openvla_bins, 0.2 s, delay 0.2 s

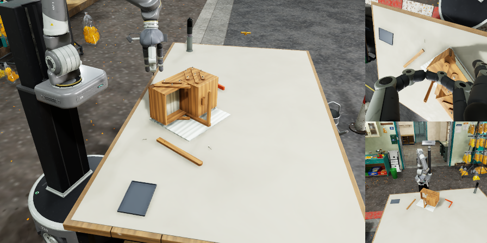R -122 -211 1383, 4 97 22, -5 -22 97, 0, tips 0 -13 158, 30 113 165, 0 8 159, -30 113 166. Base. Camera 855, 0 -84 -55

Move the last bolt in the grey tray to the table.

130 136 144 125 126 128 0 128 128 128 128 128 128 128 128 128 128 128 128 128 128 128
